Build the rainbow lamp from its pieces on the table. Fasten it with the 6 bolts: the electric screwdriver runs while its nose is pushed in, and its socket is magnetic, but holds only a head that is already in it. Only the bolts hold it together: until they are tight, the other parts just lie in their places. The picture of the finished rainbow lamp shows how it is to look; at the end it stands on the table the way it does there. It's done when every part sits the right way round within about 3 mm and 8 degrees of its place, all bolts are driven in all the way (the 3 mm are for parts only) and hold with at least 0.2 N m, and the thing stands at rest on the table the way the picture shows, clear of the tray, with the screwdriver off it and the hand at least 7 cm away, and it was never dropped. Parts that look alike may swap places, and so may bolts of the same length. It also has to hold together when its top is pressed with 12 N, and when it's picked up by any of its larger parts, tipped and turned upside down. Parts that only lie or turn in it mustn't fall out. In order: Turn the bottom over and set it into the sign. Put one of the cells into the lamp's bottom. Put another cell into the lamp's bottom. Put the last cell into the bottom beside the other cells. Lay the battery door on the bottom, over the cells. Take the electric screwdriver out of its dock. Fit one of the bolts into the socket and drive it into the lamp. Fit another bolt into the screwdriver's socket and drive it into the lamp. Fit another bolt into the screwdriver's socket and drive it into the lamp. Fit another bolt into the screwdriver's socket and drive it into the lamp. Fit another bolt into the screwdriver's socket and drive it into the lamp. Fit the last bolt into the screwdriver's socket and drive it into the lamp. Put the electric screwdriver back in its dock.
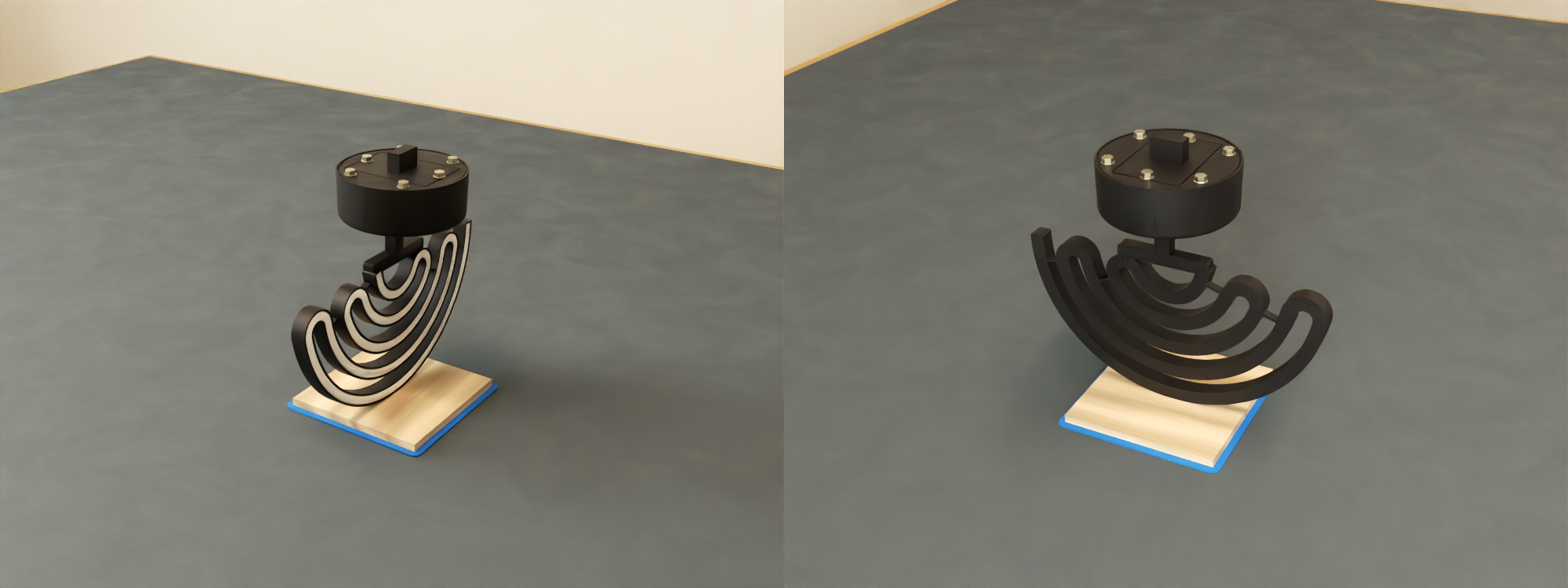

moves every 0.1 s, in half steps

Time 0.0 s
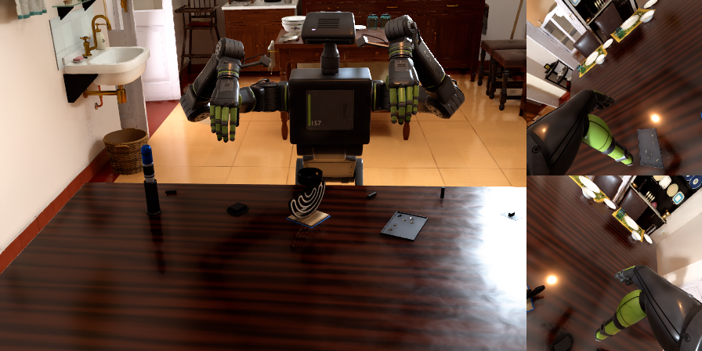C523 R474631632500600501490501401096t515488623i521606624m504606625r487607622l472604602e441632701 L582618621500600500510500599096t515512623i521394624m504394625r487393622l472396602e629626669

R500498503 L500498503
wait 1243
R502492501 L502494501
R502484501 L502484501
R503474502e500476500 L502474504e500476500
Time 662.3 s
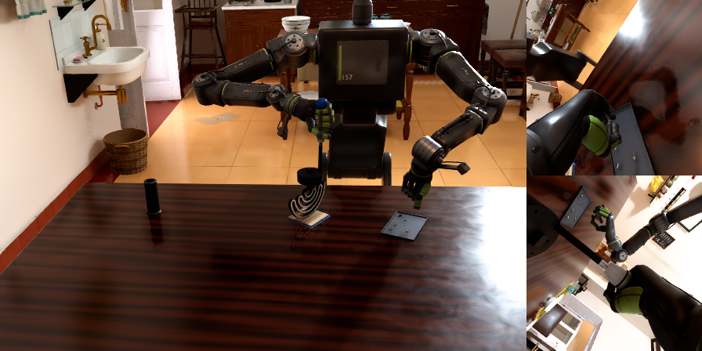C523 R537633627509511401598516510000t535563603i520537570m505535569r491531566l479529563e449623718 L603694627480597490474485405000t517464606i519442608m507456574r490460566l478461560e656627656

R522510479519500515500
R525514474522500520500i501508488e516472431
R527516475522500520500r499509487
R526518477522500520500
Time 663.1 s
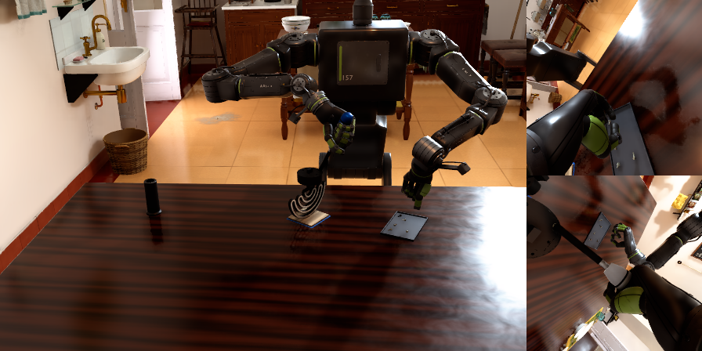C523 R547643616500546411589540521000t535563603i520537570m505535569r491531566l479529563e460614690 L603694627479597490474485405000t517464606i519442608m507456574r490460566l478461560e656627656

R511492495505502506500
R507480497
R507476497
R504482498
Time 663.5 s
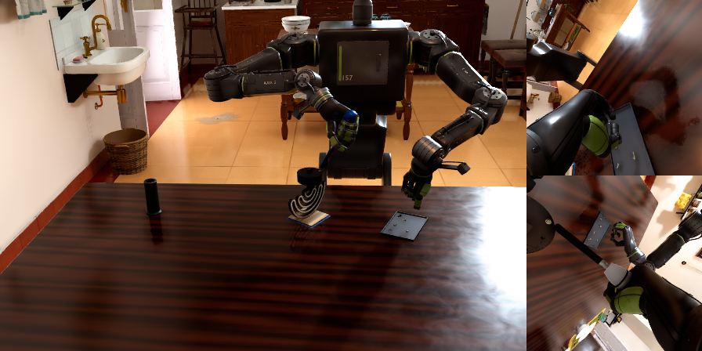C523 R548640615499546411589541520000t535563603i520537570m506535569r491531566l479529563e463612686 L603694627479597490474485405000t517464606i519442608m507456574r490460566l478461560e657627656

hold
Rr499509486
hold
hold
Ri501508487
hold
hold
hold
hold
Rl500510485
hold
hold
hold
hold
Ri501508488
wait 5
Rm499510487
hold
hold
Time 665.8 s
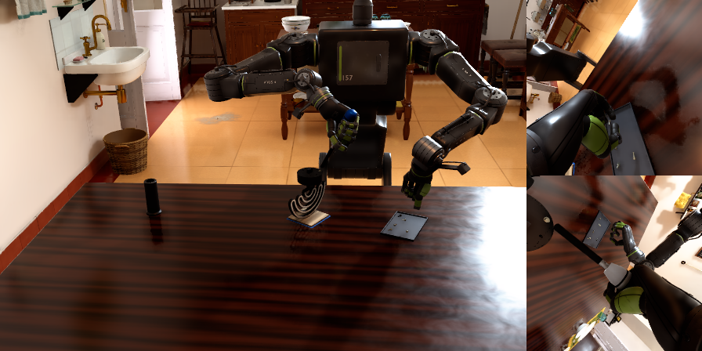C523 R548640615499546411589541520000t535563603i520536569m506535569r491531565l479530563e463612686 L603694627479597490474485405000t517464606i519442608m507456574r490460566l478461560e657627656

hold
hold
hold
Rm500510487
hold
hold
hold
hold
hold
Rm500510487
hold
hold
hold
hold
Rm501510487
hold
hold
hold
hold
Rm500510487
hold
Ri502508488
hold
hold
hold
Ri501508488
Rm499510487
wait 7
Rm500510487
hold
Rr500509486
hold
hold
Rr499509486
hold
hold
hold
Ri501508488
hold
hold
hold
Rm501510487
hold
hold
hold
Rm500510487
hold
hold
hold
hold
Rl500510486
hold
Rm499510487
hold
hold
hold
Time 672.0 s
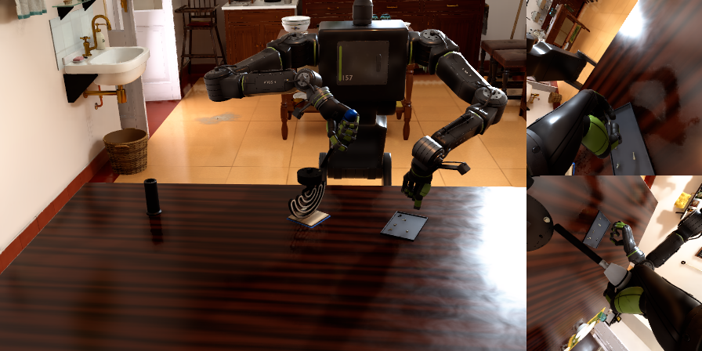C523 R548640615499546411589541520000t535563603i520537569m505536569r491530564l479530563e463612686 L603694627479597490474485405000t517464606i519442608m507456574r490460566l478461560e657627656

Rl499509485
hold
hold
Rr498510488
hold
Rm500510487
hold
hold
Rr499510489
Rl500510485
hold
Rm501509487
Rr499510489
hold
hold
hold
hold
hold
Rm500509487
Rl500509484
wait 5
Rr499511490
hold
Rm499509486
hold
hold
Rr499509488
hold
hold
Rr499509487
hold
Rm500509487
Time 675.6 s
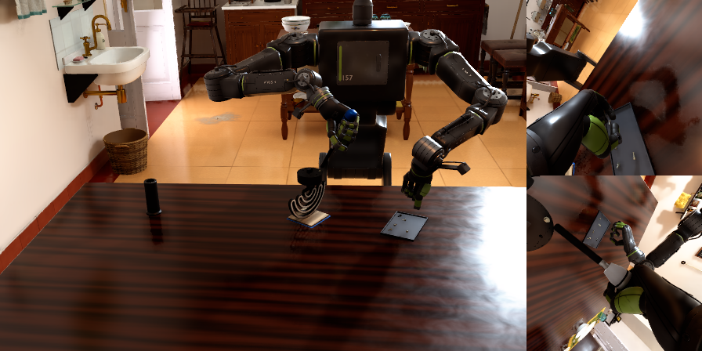C523 R548640615499546411589541520000t535563603i520537569m505535569r491531566l479530563e463612686 L603694627479597490474485405000t517464606i519442608m507456574r490460566l478461560e657627656

hold
hold
hold
hold
Rr499509487
hold
Rm501509487
hold
hold
Rr499509486
hold
hold
Rl500510485
Rm500509487
hold
hold
hold
hold
Rm499509487
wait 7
Rm500509487
hold
hold
hold
hold
hold
Rm501510487
hold
hold
hold
Rr500509486
hold
Rm500509487
Rr499509486l499510485
hold
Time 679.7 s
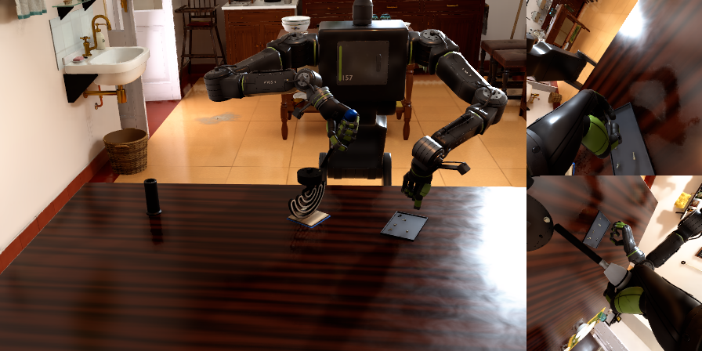C523 R548640615499546411589541520000t535563603i520537569m506535569r491531565l479530563e463612686 L603694627479597490474485405000t517464606i519442608m507456574r490460566l478461560e657627656

hold
hold
hold
Rm499509487
Rr499510488
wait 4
Rr499510489
hold
Rm500509487
Rl500510485
hold
hold
hold
Rr498510489
hold
Rm501509487
hold
Rr499511490
Ri501508487
hold
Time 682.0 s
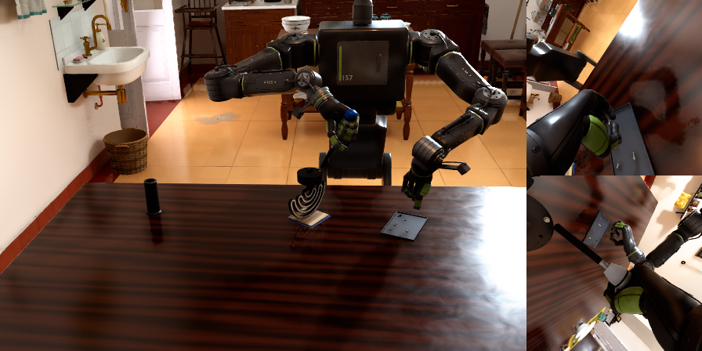C523 R548640615499546411589541520000t535563603i520537569m506535569r491532566l479530563e463612686 L603694627479597490474485405000t517464606i519442608m507456574r490460566l478461560e657627656

hold
hold
Rm500509487
Rr499509488
hold
Rr499509487
hold
hold
hold
Rm499509487
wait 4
Rr499509487
hold
Rm500509487
hold
hold
Rr500509486
hold
hold
Rm501509487
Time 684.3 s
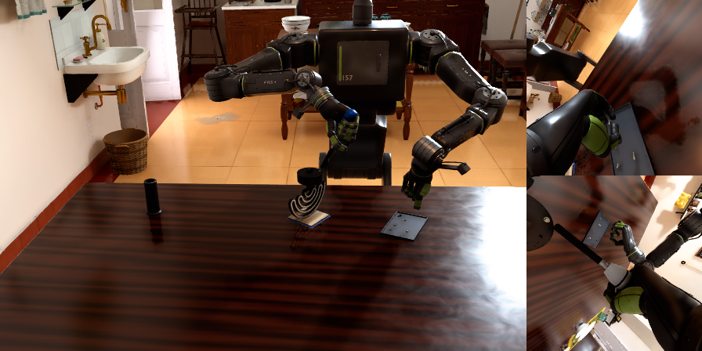C523 R548640615499546411589541520000t535563603i520537569m505535569r491530564l479530563e463612686 L603694627479597490474485405000t517464606i519442608m507456574r490460566l478461560e657627656

Ri502507487
Rr499510488
hold
Rl499509485
hold
Rm500509487
Rr498510489
hold
Ri501508487
Rm499509487
R504494498503502500500l500510485
R508488489504504498500r499511489
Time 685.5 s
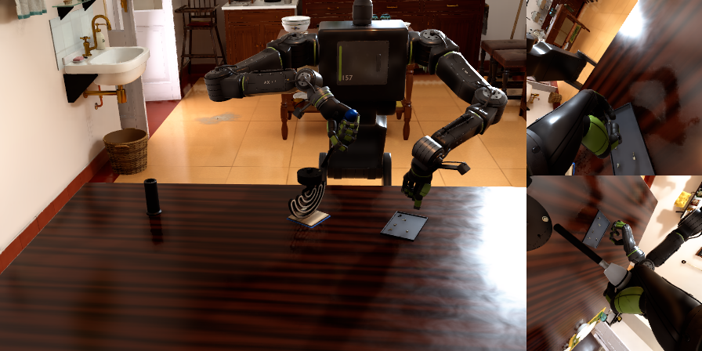C523 R549639614498547412589540520000t535563603i520537569m505535569r491530565l479530563e463612686 L603694627479597490474485405000t517464606i519442608m507456574r490460566l478461560e657627656

R512488476506510495500e519492479
R513494468511518491500 L502498501500498500500
R513502460515526489500 L499498502500492500500
R512514455517532485500r499511490 L496498502500484500500
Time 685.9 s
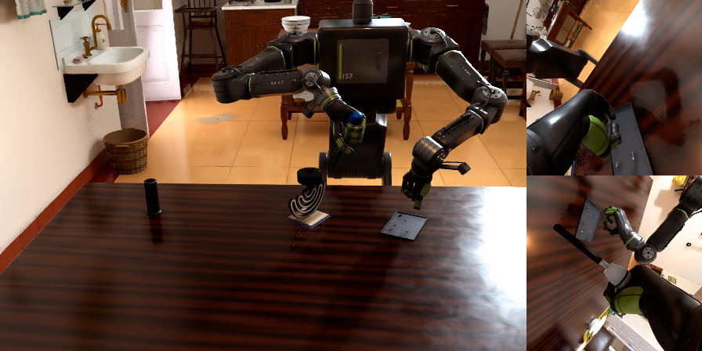C523 R551640605489555417594532508000t535563603i520537569m505536569r491531565l479530563e469612680 L602694627480597490478485404000t517464606i519442608m507456574r490460566l478461560e656626657

R513522453520536482500 L494494501500476500500t500496500i500505500
R510532454521540480500m500509487 L493496500502466501500
R507542459521542480500 L491496499502458501500t500496500i500505499
R505554465522542479500 L490494498502452501500t500497500i500504499
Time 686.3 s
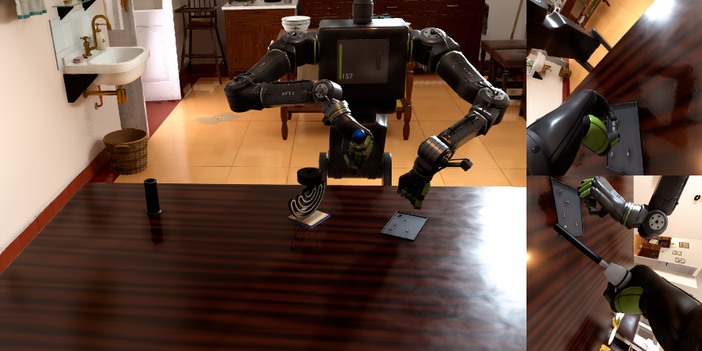C523 R552650595475570433597518483000t535563603i520537569m505535569r491531566l479530563e479617674 L601694626483598485505486401000t517460606i519447608m507456574r490460566l478461560e658628658

R505562472521540480500r499510488 L487494498502448501500t500497500
R505570479521540480500 L487494501502448501500t501499499i501503499
R507576483520536482500m501509487 L487494501502448501500t502490494i502510494m500500498r500500498l501500498
R509578487515530486500i501508487 L487494498502446501500t503482487i504518487m500500497r500500497l501500497
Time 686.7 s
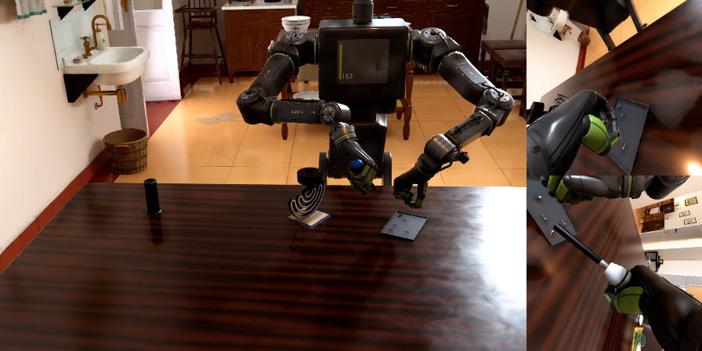C523 R553667591469583453590510458000t535563603i520537569m506535569r491531566l479530563e488625671 L598693625490598481544488411000t518459606i520448608m507456573r490460565l479461559e663630661

R515580489512524489500e538536495 L486494495503448502500t504476482i505522481m500500497e520504509
R521580490508516491500r499509487 L485492497503452502500m500500497r500500497l501500497
R523574492503508495500 L482494497502456501500t504476481i505522480m500500497r500500497
R523564494501504498500 L479498495500464500500t504479484i505519484m500500497l500500498
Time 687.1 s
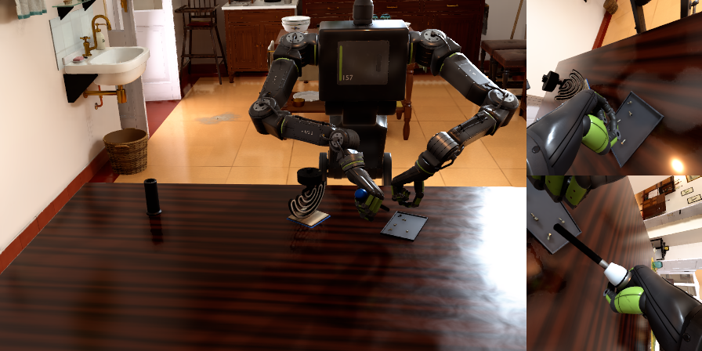C523 R558685588468587462585509448000t535563603i520537569m506535569r491531566l479530563e497633671 L595692624496598481573490432000t517458606i520450607m507456569r490460561l479460556e667631663

R520556499m500509487 L482504495500476500500m500500497r500500497l500500498
R513542502 L481504496500486500500m500500497l500500498
R507526505 L485504497500492500500m500500497r500499497l500499498
R502512504 L491506499m500500497l500499498
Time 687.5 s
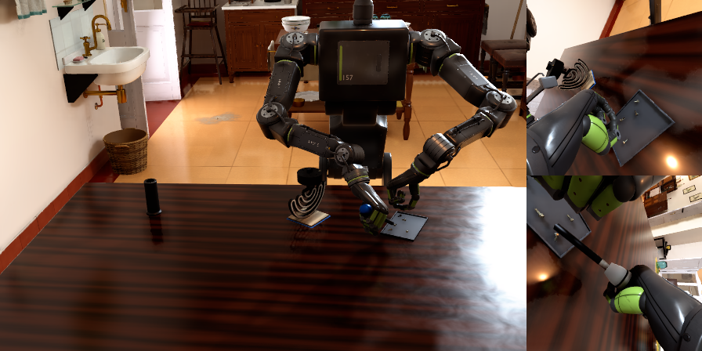C523 R560694588468587462585509448000t535563603i520537569m506535569r491531566l479530563e502638671 L591694623498598481579490440000t517458606i519450607m507456566r490459558l479460553e665632663

R502502504 L496504502
Lm500499498r499499499l500499499
R499496504r499509487 Ll500499499
Rm499509487 Lr499499499
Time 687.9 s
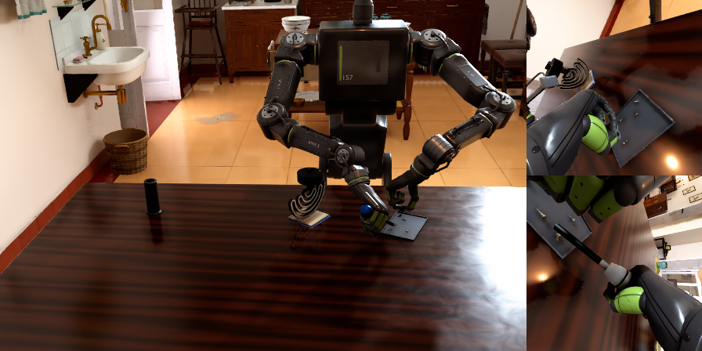C523 R561694588468587462585509448000t535563603i520537569m506535569r491531566l479530563e502638672 L591694623498598481579490440000t517458606i519450607m507455564r490458557l478459552e665632663

Lr500499499
R499496502500500497500
hold
Lr500499500
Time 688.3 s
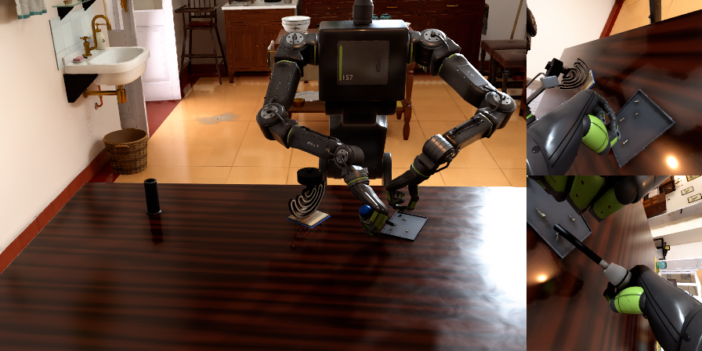C523 R561694588469587461585508448000t535563603i520537569m505535569r491531565l479530563e502638672 L591694623498598481579490440000t517458606i519450607m507455563r490458556l478458551e665632663

Rr499509487
Rl499509484
Rm500509487
Rl500509484
hold
Ri501508488
hold
Rm501509487r499510489
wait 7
Rr498511490
Rm500509486
hold
hold
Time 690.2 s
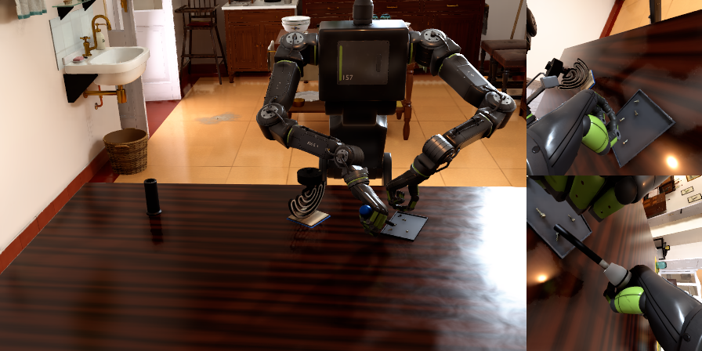C523 R561694588469587461585508448000t535563603i520537570m506536569r491531565l479530563e502638672 L591694623498598481579490440000t517458606i519450607m507455563r490457557l478458551e665632663

hold
Rr499510489
Ri501508487l500510485
hold
Rr499510488
Rm499509487
hold
hold
hold
Rr499509487
hold
Rm500509487
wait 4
Rm501509487
hold
hold
Rr500509487
hold
hold
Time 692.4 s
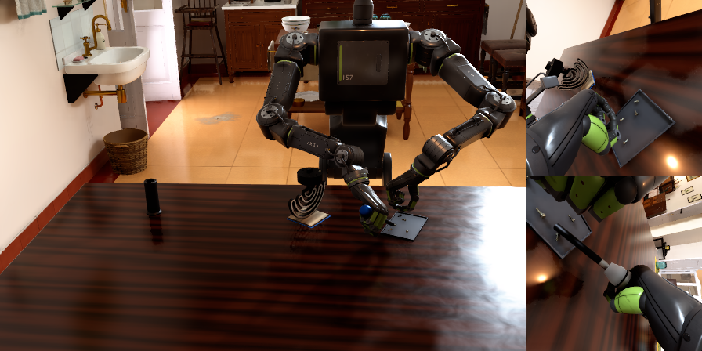C523 R561694588469587461585508448000t535563603i520537569m506535569r491531565l479530563e502638672 L591694623498598481579490440000t517458606i519450607m507455563r490457557l478458551e665632663

hold
Ri502507487m500509487r499510488
hold
hold
hold
hold
hold
hold
Rm499509487r498510489
Ri501508487
hold
hold
hold
Rr499511489
hold
Rm500509487r499511490
hold
hold
hold
Rm501509487
hold
hold
hold
hold
hold
Ri501507487
hold
Rm500509487
Rl499509485
hold
hold
hold
hold
hold
hold
Rl500510485
Rm499509486
hold
hold
hold
hold
hold
Rm500509486
hold
hold
hold
Rl500509484
hold
Rm501509486
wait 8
Rm500509487
hold
hold
hold
hold
hold
hold
hold
Rr499511490
Rm499509486
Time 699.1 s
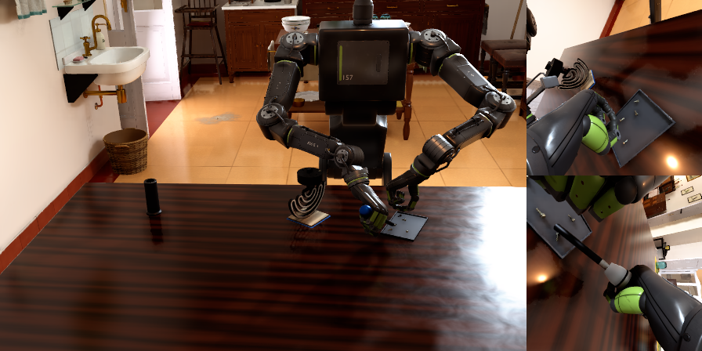C523 R561694588469587461585508448000t535563603i520537570m506536569r491531565l479530563e502638672 L591694623498598481579490440000t517458606i519450607m507455563r490457557l478458551e665632663

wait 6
Rm500509487r499510488
hold
hold
hold
hold
Rm501509486r498509487
hold
hold
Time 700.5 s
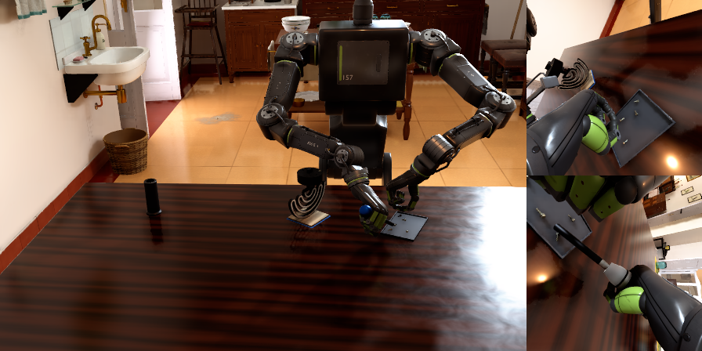C523 R561694588469587461585508448000t535563603i520536569m506535569r490531566l479529563e502638672 L591694623498598481579490440000t517458606i519450607m507455563r490457557l478458551e665632663

Ri500508487
Rr499510487
hold
hold
Rm500510487
Ri501508487
hold
hold
hold
hold
Rr500509487l501510485
Ri502507487
hold
hold
Rm499509487r499510488l500510485
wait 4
Rr498510489
Ri501508487l499509485
hold
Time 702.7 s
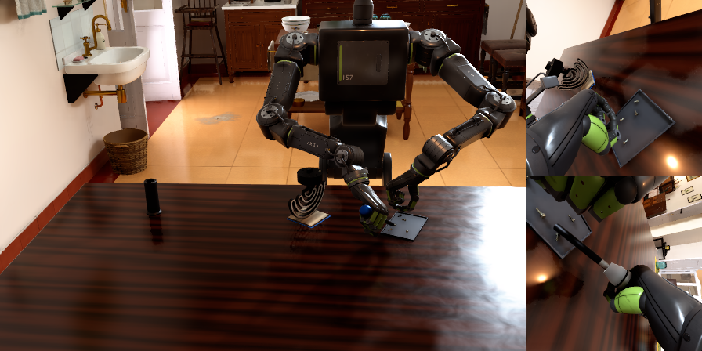C523 R561694588469587461585508448000t535563603i520537569m505536569r491531565l478530563e502638672 L591694623498598481579490440000t517458606i519450607m507455563r490457557l478458551e665632663

Rm500509487
Rr499511489
hold
hold
hold
Rm501509487r499511490
hold
hold
hold
hold
hold
Rl500510485
hold
Rm500509487
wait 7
Rm499509487
hold
hold
hold
hold
hold
hold
Rm500509487
hold
hold
hold
Rm501509486
hold
hold
Rr498511490
hold
Ri501508487
hold
R501498506500500500500
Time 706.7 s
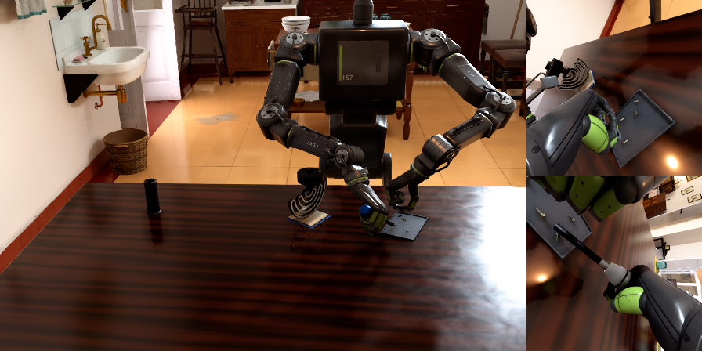C523 R561694588469587461585508448000t535563603i520537569m506535569r491531566l479530563e502638672 L591694623498598481579490440000t517458606i519450607m507455563r490457557l478458551e665632663

R502502511502502501500m500509487
R502504514r499510488l500509484
R502506514502502501500
R502506511502502501500
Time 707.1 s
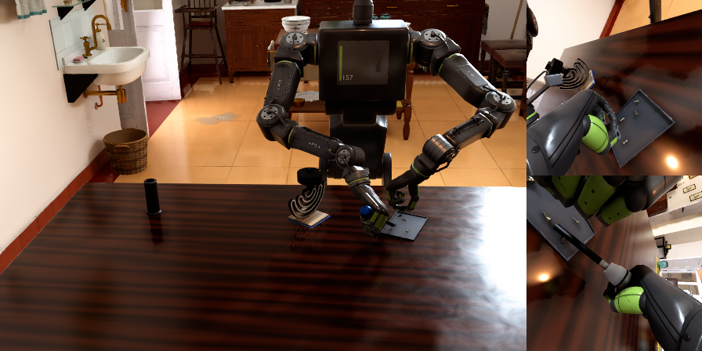C523 R561696590467587463584509447000t535563603i520537569m506535569r491531566l479530563e502639672 L591694623498598481579490440000t517458606i519450607m507455563r490457557l478458551e665632663

R501504508
R501502506
R499500504r499510487
hold
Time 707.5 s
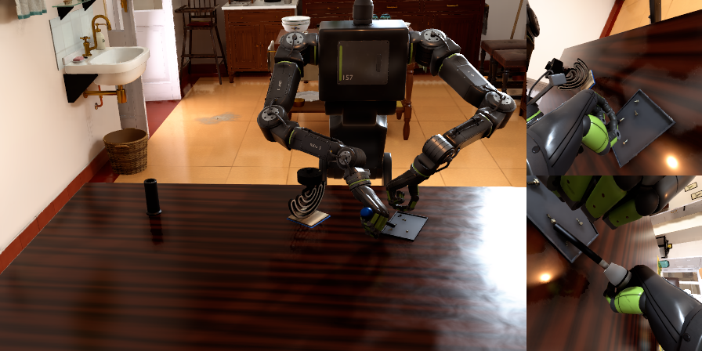C523 R562697591467587463584509447000t535563603i520537569m506535569r491531566l479530563e503640673 L591694623498598481579490440000t517458606i519450607m507455563r490457557l478458551e665632663

hold
R499498502m499509487
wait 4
Rr499509487
hold
Rm500509487
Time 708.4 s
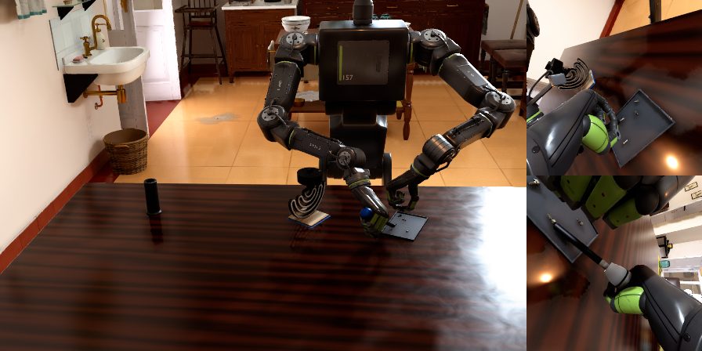C523 R562698591467587464584509447000t535563603i520537569m505535569r491530565l479530563e503640673 L591694623498598481579490440000t517458606i519450607m507455563r490457557l478458551e665632663

hold
hold
hold
hold
hold
Rm501509486
Rr499511489
hold
hold
hold
Rl500510485
hold
hold
Rm500509487
hold
Ri501508488r499511490
hold
hold
hold
hold
Rm499509487
hold
hold
hold
Rl499509485
hold
Rm500509487
hold
hold
hold
hold
Rl500509484
Ri502507487m501509486
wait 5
Ri501507487l500510484
hold
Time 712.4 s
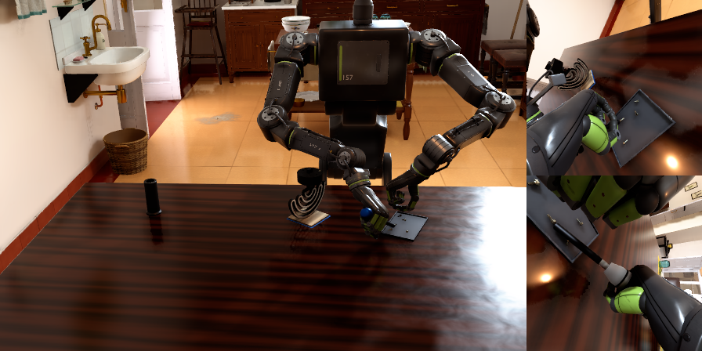C523 R561698591467587464584509447000t535563603i520537570m506536569r491531565l479530563e503640673 L591694623498598481579490440000t517458606i519450607m507455563r490457557l478458551e665632663

Rm500509487 L499502502
L499514502
L499528504500498500500
L500536503
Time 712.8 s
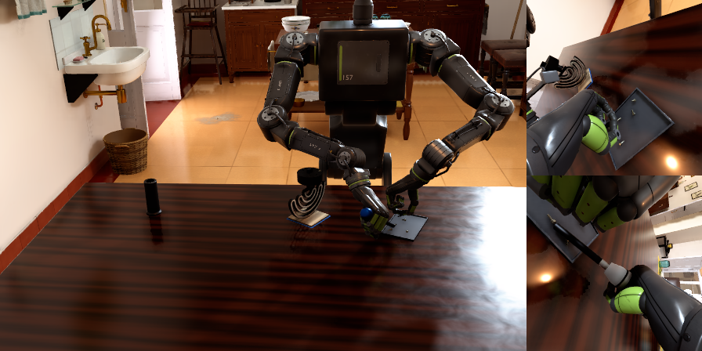C523 R561698591467587464584509447000t535563603i520537570m506536569r491531565l479530563e503640673 L591699623498598481580490441000t517458606i519450607m507455563r490457557l478458551e664634663

L499536502
Rm499509486r498511490 L497528500
L497518500
R502496504 L499512502
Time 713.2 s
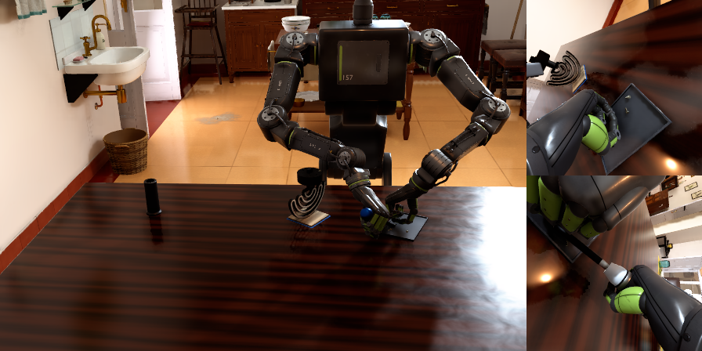C523 R562698591467587464584509447000t535563603i520537570m505536569r491531566l479530563e503640673 L591705622498598481580490441000t517458606i519450607m507455563r490457557l478458551e662637664

R504494508 L500506503
R506496509i501508487 L500502503
R504496508 L499500502i505520484
R504496508r499510488
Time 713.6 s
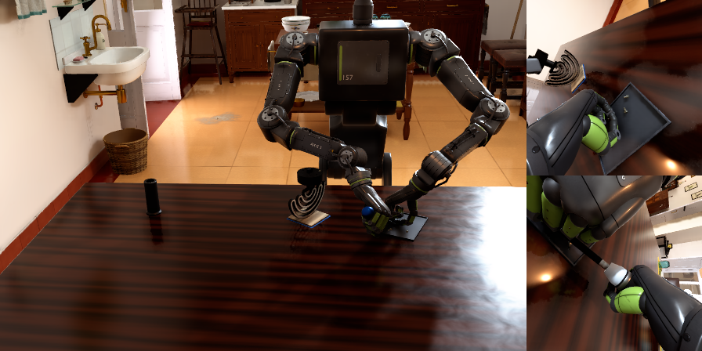C523 R563697593467587463584509447000t535563603i520537570m505535569r491531566l479530563e503641673 L591706623498598481580490441000t517458606i519450607m507455563r490457557l478458551e662638664

R503498507m500509487
R503498507 Lt504479485i505519485
R503498507
hold
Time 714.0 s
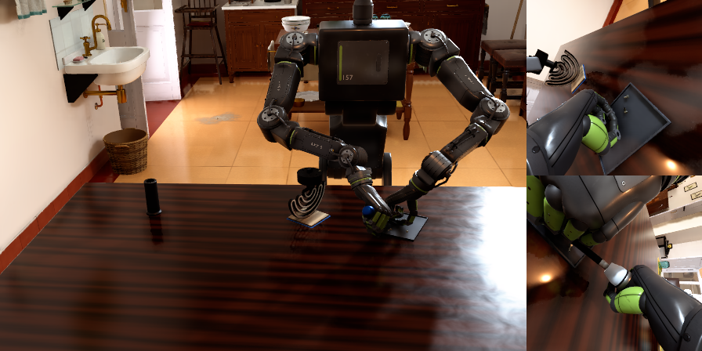C523 R563697593468587464584509447000t535563603i520537569m505535569r491531566l479530563e503641673 L591706623498598481580490441000t517458606i519450608m507455563r490457557l478458551e662638664

R500498503500500500500r499510487
Rm501509487 L500498503
R500496503500500500500 L500492503
L501482506t504480485i504518485e508488496
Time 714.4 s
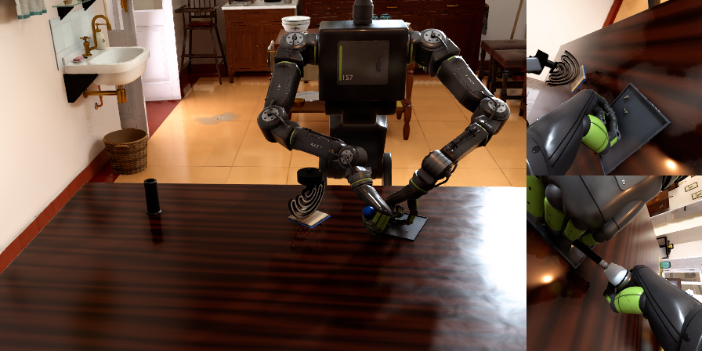C523 R563697593468588464584509447000t535563603i520537569m506535569r491531566l479530563e503641673 L591705623498598481580490441000t517458606i519450608m507455563r490457557l478458551e662637664

R499494502 L503470507t504481486i504517486m500500501
R497490500r500510487 L502462504t503487491i503512491m500500502r500501502l500500501
R495488497496500502500 L498458499t501498497i500501497m499502507r500502506l501502506
R491486492e500486493 L497462498t500505500i499493500m499501505r500502505l501502507
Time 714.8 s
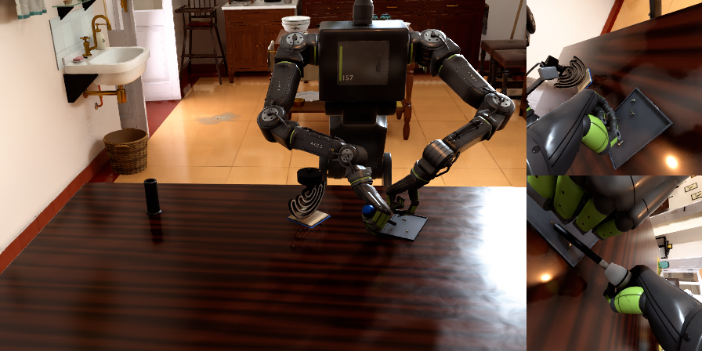C523 R563696593467587463584510447000t535563603i520537570m506536569r491531565l479530563e502641673 L591697623498598481580490441000t517458605i519448607m506457568r490459560l479460555e665634663

R488484489 L497472500t500506501m499501508r500501507
R488484489r499510488 L497482500r500501505l500501503
R491488492m500509486 Lr500501503
R493488495 Lr500500501
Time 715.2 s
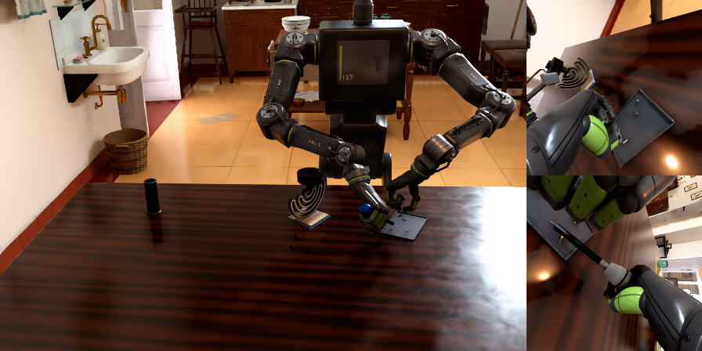C523 R561694590467587463584510447000t535563603i520537570m506535569r491530565l479530563e502638672 L591694623498598481580490441000t517464607i518443608m506457574r490460566l479461559e665632663

hold
hold
hold
Rm499509487r498511489
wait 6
Rm500509487
Rr499511490
hold
hold
Rm501509486l500509484
hold
hold
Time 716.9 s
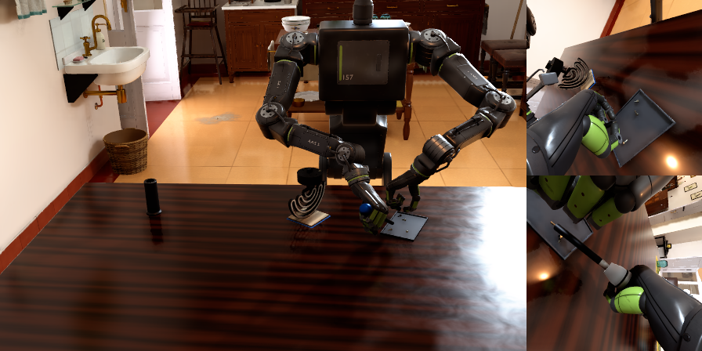C523 R560694590467587463584510447000t535563603i520537570m506536569r491531565l479530563e502638672 L591695623498598481580490441000t517464607i518442608m506457574r490460566l479461559e665632663

Ri501507487
hold
hold
hold
hold
hold
Rm500509487
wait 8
Rm499509486
hold
hold
hold
hold
hold
Rm500509486
hold
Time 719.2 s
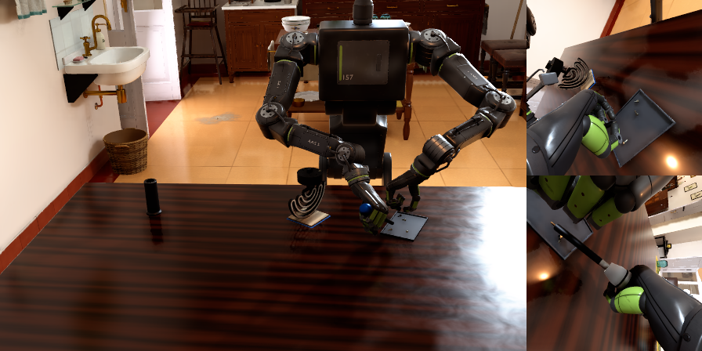C523 R560694590467587463584510447000t535563603i520537570m505536569r491531565l479530563e502638672 L591695623498598481580490441000t517464607i518442608m506457574r490460566l479461559e665632663

hold
hold
hold
hold
Rm501509487
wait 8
Rm500509486
hold
hold
hold
Rr499511490
hold
hold
hold
hold
Rm499509486
hold
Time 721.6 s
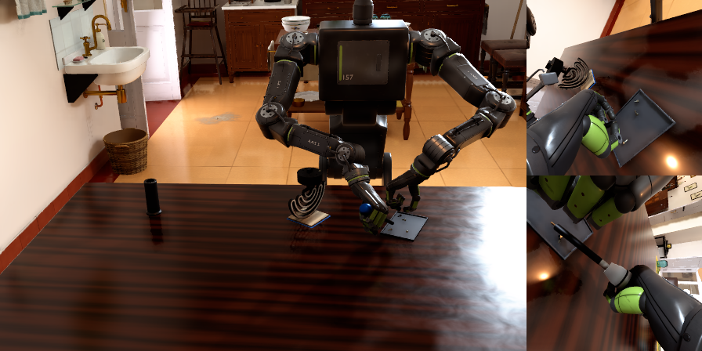C523 R560694590467587463584510447000t535563603i520537570m505536569r491531565l479530563e502638672 L591695623498598481580490441000t517464607i518442608m506457574r490460566l479461559e665632663

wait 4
Rm500509486
hold
hold
Rl500510485
hold
R500488497498498499500
R498476489497494500500m501509486
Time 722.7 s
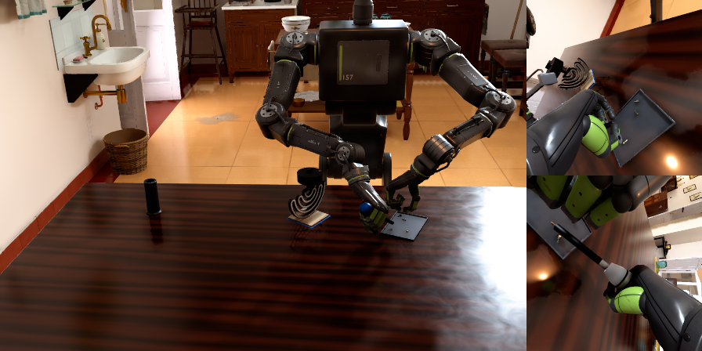C523 R560692589467586462585509448000t535563603i520537570m505536569r491531565l479530563e502637672 L591695623498598481580490441000t517464607i518442608m506457574r490460566l479461559e665632663

R498460479493488500500
R501446471490482498500i501507486
R504434466484474499500
R508426464481466499500
